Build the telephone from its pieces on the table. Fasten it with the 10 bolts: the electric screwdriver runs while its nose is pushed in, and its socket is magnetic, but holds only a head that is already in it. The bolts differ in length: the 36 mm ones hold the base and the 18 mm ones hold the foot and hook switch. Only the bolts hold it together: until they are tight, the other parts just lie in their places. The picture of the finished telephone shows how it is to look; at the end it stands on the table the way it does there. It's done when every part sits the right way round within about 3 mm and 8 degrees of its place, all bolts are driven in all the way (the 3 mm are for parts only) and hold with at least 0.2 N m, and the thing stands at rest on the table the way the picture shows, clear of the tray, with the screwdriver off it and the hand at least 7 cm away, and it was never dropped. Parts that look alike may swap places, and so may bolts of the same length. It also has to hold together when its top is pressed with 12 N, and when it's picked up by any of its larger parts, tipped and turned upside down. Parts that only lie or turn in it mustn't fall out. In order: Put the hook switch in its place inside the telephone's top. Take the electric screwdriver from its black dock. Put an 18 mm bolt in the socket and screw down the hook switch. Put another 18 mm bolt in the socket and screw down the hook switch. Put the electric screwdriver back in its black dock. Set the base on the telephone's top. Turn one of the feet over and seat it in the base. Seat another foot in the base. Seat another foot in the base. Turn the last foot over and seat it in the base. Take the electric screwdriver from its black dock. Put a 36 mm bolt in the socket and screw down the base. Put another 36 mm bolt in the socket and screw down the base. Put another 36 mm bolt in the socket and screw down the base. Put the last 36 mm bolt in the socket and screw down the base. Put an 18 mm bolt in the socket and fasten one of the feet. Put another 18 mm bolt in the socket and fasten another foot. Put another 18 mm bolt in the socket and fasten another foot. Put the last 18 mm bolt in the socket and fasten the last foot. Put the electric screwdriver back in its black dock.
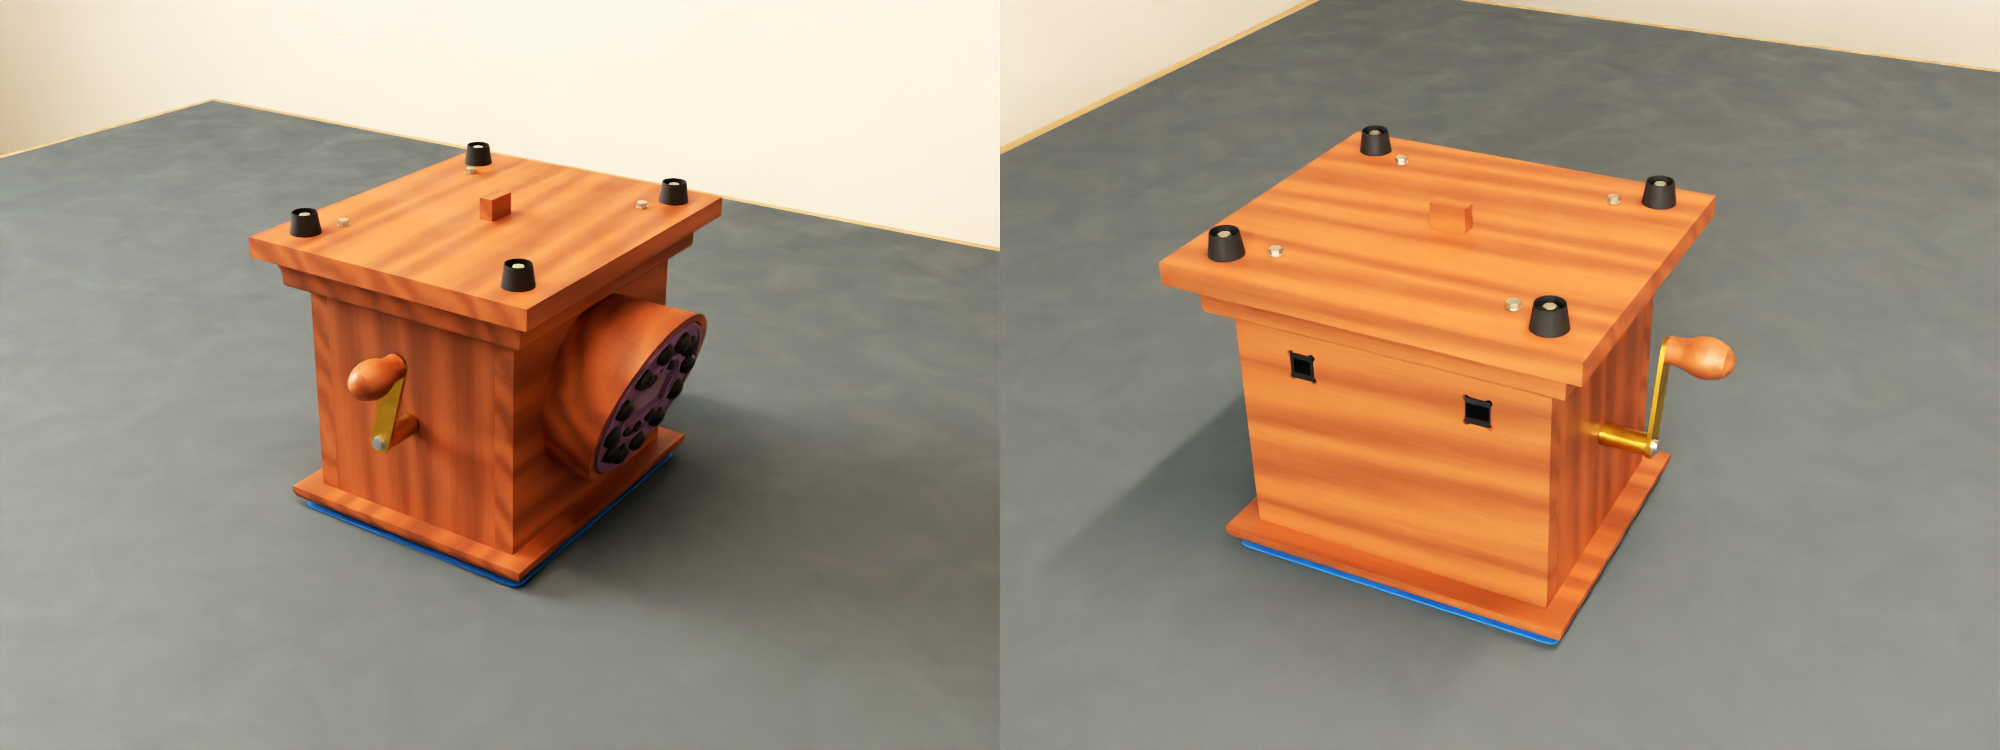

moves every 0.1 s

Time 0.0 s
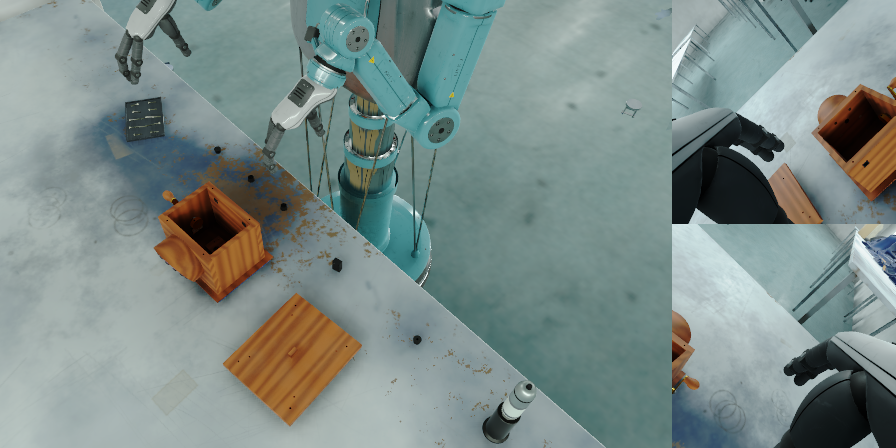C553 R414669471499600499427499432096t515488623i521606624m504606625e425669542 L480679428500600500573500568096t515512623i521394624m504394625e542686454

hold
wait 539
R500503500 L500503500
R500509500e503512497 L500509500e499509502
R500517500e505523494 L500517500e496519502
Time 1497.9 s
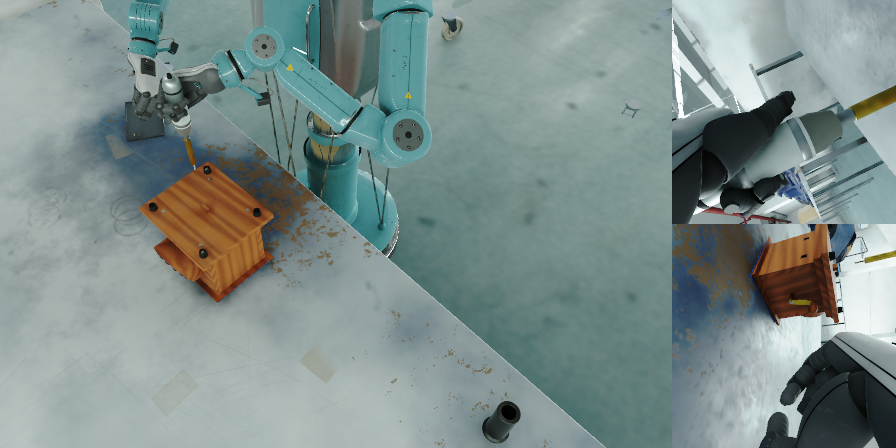C553 R380730501457584468545489411003t518534607i518560608m506543574e394687608 L425668425457537418589504455000t566405579i521470574m505471561e526678432

R480515512506501482500 L533503473501503499500
R481515512506501482500 L534503475500503500500
R481514511506501482500 L536503477500504500500
R481513511505501482500 L537503479500504500500
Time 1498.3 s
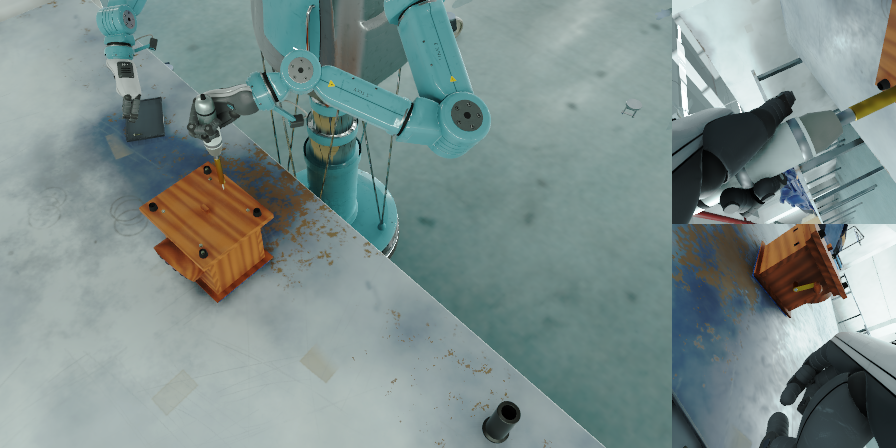C553 R372736506479595477540487409003t518534607i518560608m506543574e387681606 L440669415452537420587504450000t566405579i521470574m505470561e549668431

R482511511505501482500 L536503481500503500500
R483512510504500483500 L531506485500502499500
R485513508504500485500 L525508488500502499500
R490516506503500489500 L516509493
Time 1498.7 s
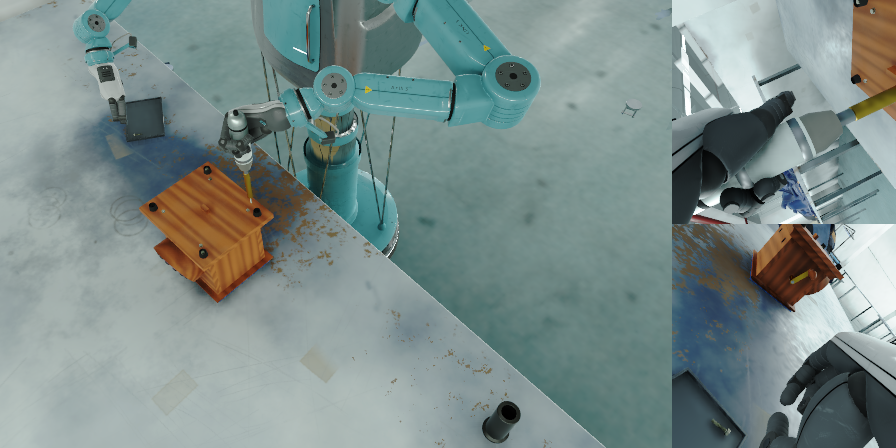C553 R366742510501599483536484408003t518534607i518560608m506543574e386681601 L452672409450537422585504447000t566405579i521470574m505470561e567652434

R494518503502500493500 L508510497501501500500
R497518502501500496500 L503508499
R499514501 L501505499
R500508501 L501502499
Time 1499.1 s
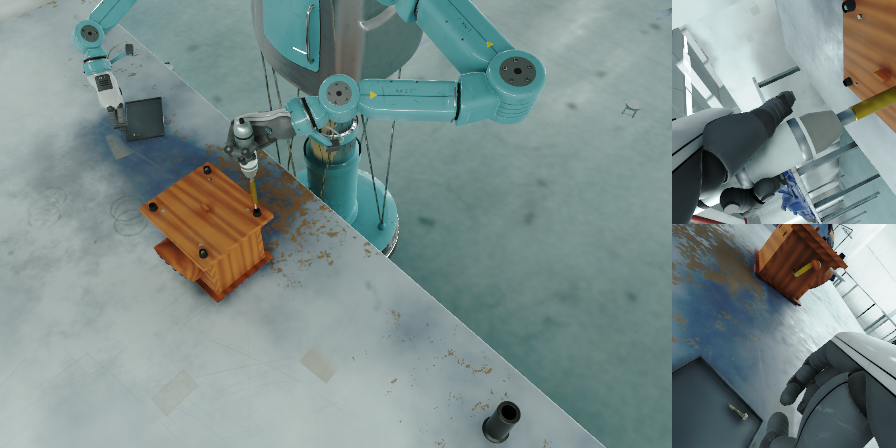C553 R365749511506599485536483408003t518534607i518560608m506543574e387684596 L453675409449537422585504447000t566405579i521470574m505470561e569650435

L501501500500500499500
hold
hold
hold
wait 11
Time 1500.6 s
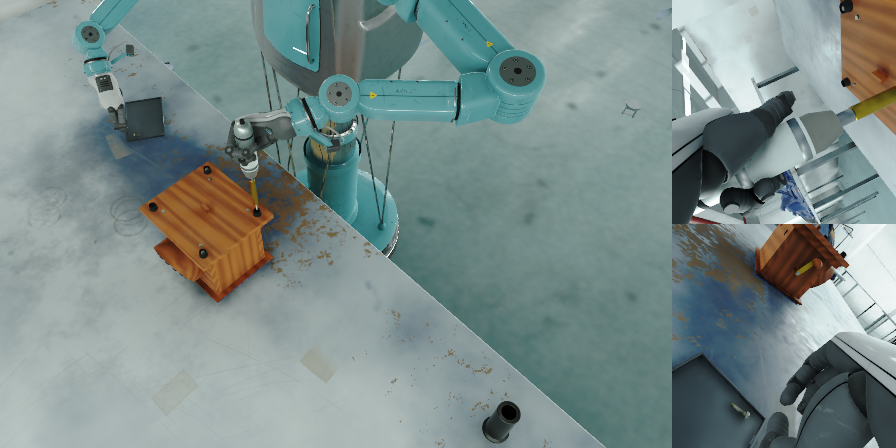C553 R365749511506599485535484408003t518534607i518560608m506543574e387684596 L453675409449537422585504447000t566405579i521470574m505470561e569650435

hold
hold
hold
hold
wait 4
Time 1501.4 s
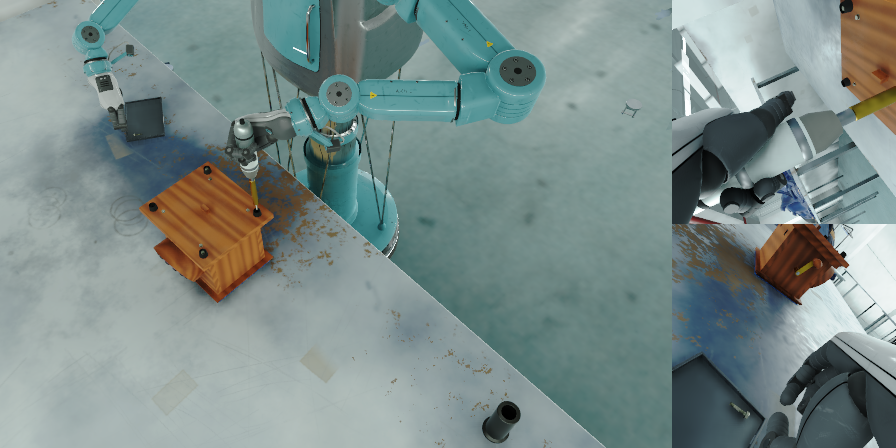C553 R365749511506599485535483408003t518534607i518560608m506543574e387684596 L453675409449537422585504447000t566405579i521470574m505470561e569650435

hold
hold
hold
hold
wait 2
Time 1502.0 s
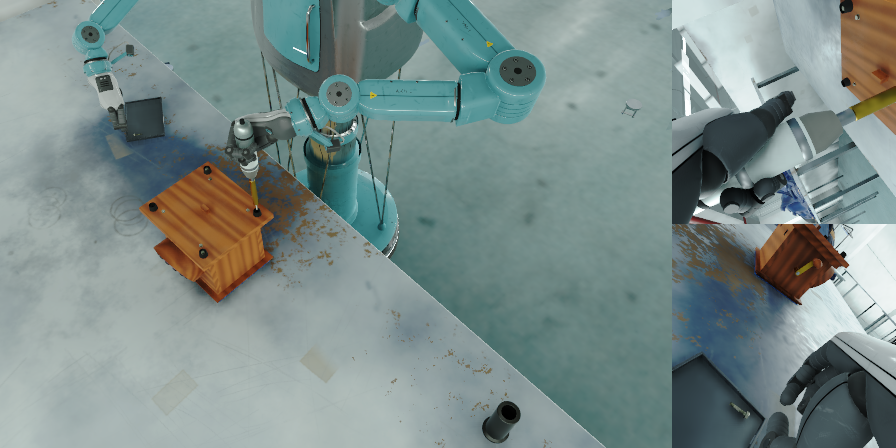C553 R365749511506599485535483408003t518534607i518560608m506543574e387684596 L453675409449537422585504447000t566405579i521470574m505470561e569650435

hold
hold
hold
hold
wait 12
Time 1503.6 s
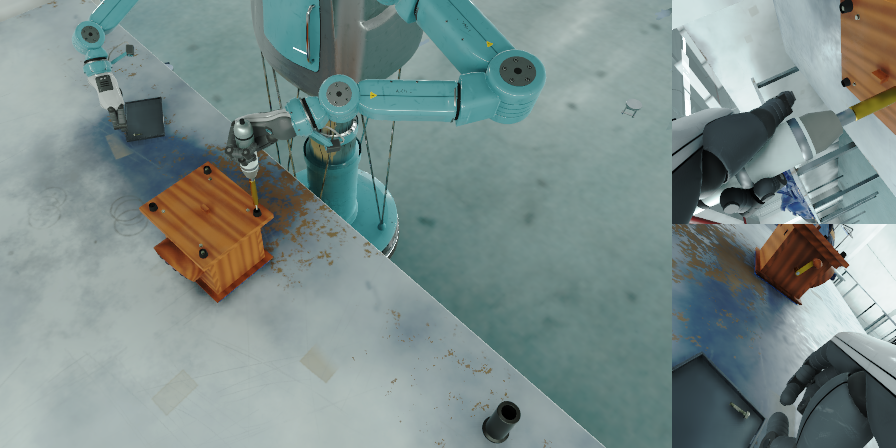C553 R365749511506599485535484408003t518534607i518560608m506543574e387684596 L453675409449537422585504447000t566405579i521470574m505470561e569650435

hold
hold
hold
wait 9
L500501500
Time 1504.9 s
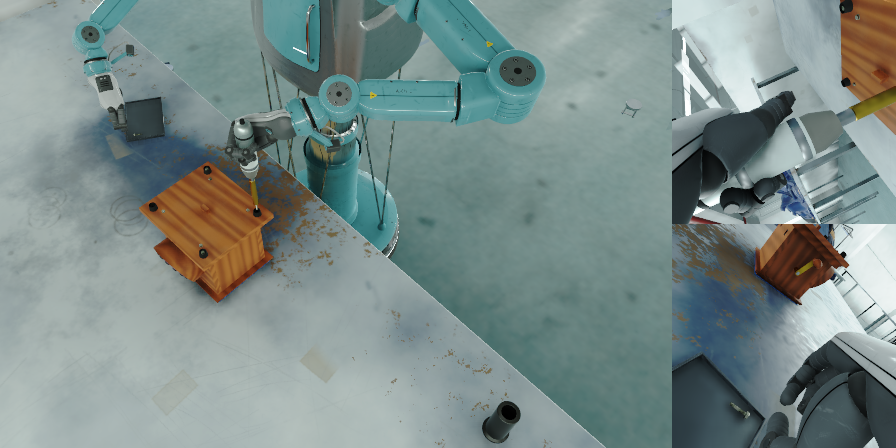C553 R365749511506599485535483408003t518534607i518560608m506543574e387684596 L453675409449537422585504447000t566405579i521470574m505470561e569650435

L500502500
L500503500
L500503500
L500502500
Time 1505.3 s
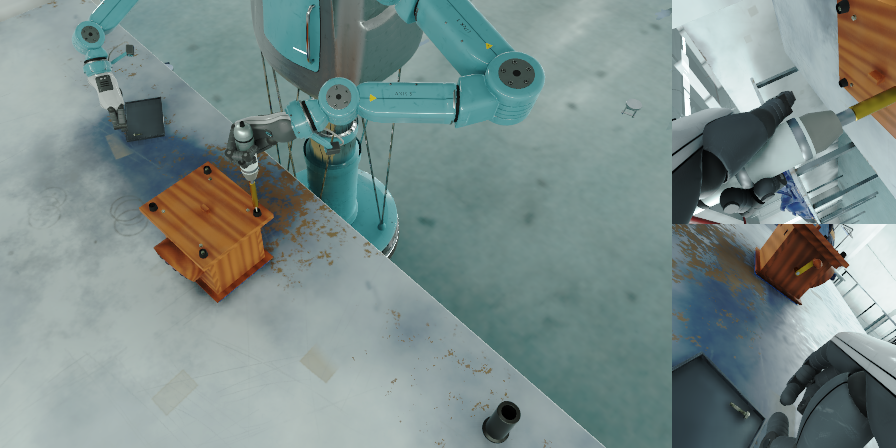C553 R365749511506599485535484408003t518534607i518560608m506543574e387684596 L453676408449537422585504447000t566405579i521470574m505470561e569651435

L500502501
hold
L500501501
L501501500
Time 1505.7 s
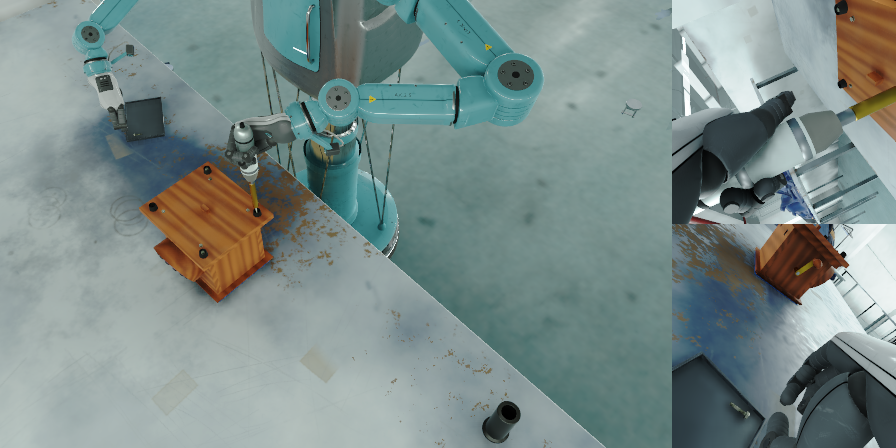C553 R365749511506599485535483408003t518534607i518560608m506543574e387684596 L453677408449537422585504447000t566405579i521470574m505470561e569652435

L501502500
L501502500
L501503501
L501503501
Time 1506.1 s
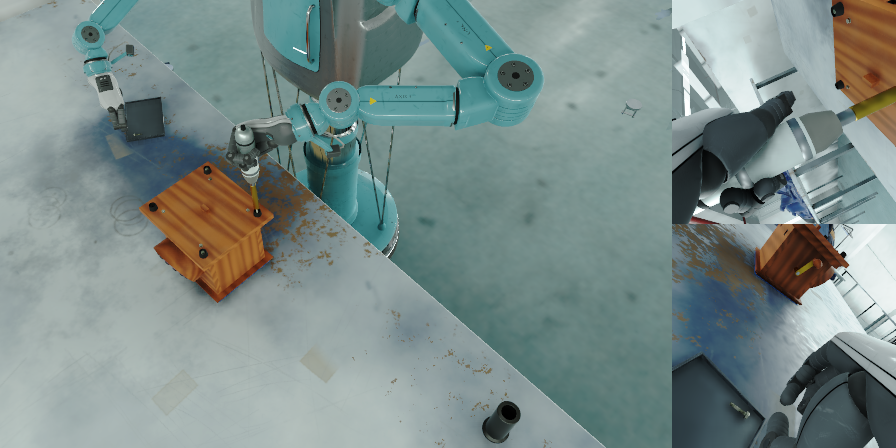C553 R365749511506599485535483408003t518534607i518560608m506543574e387684596 L453678409449537422585504447000t566405579i521470574m505470561e569652435

L500502501
L500502501
hold
L501501500
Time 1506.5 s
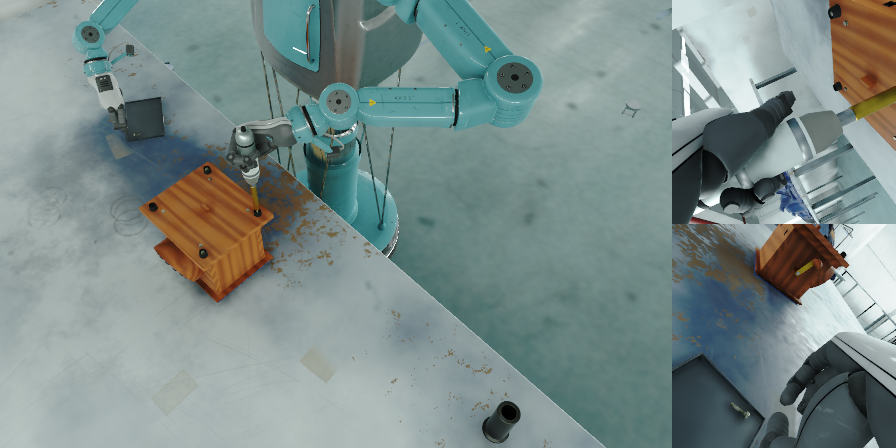C553 R365749511506599485535484408003t518534607i518560608m506543574e387684596 L453679409449537422585504447000t566405579i521470574m505470561e569653435

L500501500
L500502500
hold
L501502500
